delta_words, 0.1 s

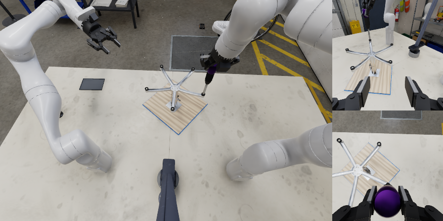R 180 429 450, -1 91 41, 100 1 -1, 36. L -251 470 621, 73 37 -57, -61 0 -79, 58. Camera 1570, 0 86 51, 100 0 0

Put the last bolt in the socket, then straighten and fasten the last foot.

R down 2 close 9 L right 0
